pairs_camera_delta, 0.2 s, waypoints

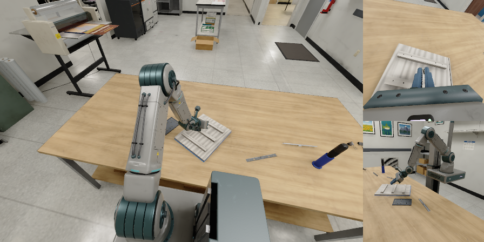R 156 21 948, 58 6 82, 80 14 -58, 6. Base. Head -80 47. Camera 789, 0 -68 -73

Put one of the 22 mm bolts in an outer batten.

position x=+51 y=+19 z=-10 rotation rx=+22.2 ry=+1.7 rz=+9.3 grip=-6 | head pan=+0.4 tilt=+0.0
